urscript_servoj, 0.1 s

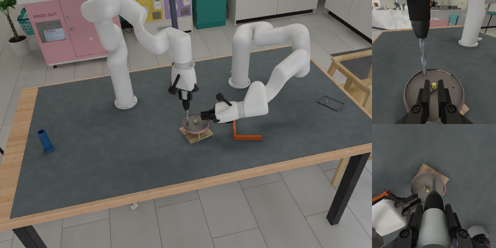R joints 80 -7 -41 121 -5 64 85, 412 -55 240, 1 0 -100, -68 -73 -1, 34. L joints 119 -77 -108 134 7 35 -111, 417 37 106, -29 -94 -21, -96 29 0, 12. Camera 1552 -257 1082, -74 13 -66, 22 97 -6
servoj([1.4035, -0.1184, -0.7115, 2.1072, -0.0891, 1.1179, 1.4871]) # right
rq_move(159) # right
servoj([2.0802, -1.3508, -1.8904, 2.3355, 0.1202, 0.6130, -1.9350]) # left
rq_move(221) # left

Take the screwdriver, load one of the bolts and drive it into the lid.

servoj([1.4018, -0.1283, -0.7077, 2.1299, -0.0973, 1.1034, 1.4947]) # right
rq_move(255) # right
